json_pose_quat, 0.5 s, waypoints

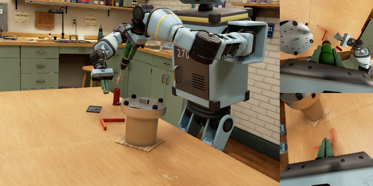R 419 -239 169, 3 64 -77, 99 -12 -6, 3. L 428 -22 393, 0 -49 -87, 1 -87 49, 35. Base. Camera 1149 1227 572, -52 -82 -24, -85 52 8
{"right": {"position": [0.419, -0.239, 0.169], "rotation": [0.244, -0.709, -0.619, -0.234], "gripper": 0.003}, "left": {"position": [0.428, -0.022, 0.393], "rotation": [0.254, 0.967, 0.004, 0.000], "gripper": 0.035}, "base": [0.000, 0.000, 0.000]}

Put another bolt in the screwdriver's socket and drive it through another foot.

{"right": {"position": [0.429, -0.148, 0.202], "rotation": [0.303, -0.640, -0.641, -0.296], "gripper": 0.000}, "left": {"rotation": [0.260, 0.966, 0.004, 0.000], "gripper": 0.025}}
